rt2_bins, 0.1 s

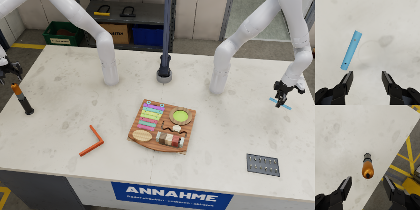R 359 -736 248, 0 0 -100, 45 -90 0, 70. L 189 649 75, 0 -1 -100, 99 -16 0, 65. Camera 1191 87 1103, -65 -7 -75, -11 99 0

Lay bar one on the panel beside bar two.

0 128 128 128 128 128 128 45 120 136 125 128 128 141 62
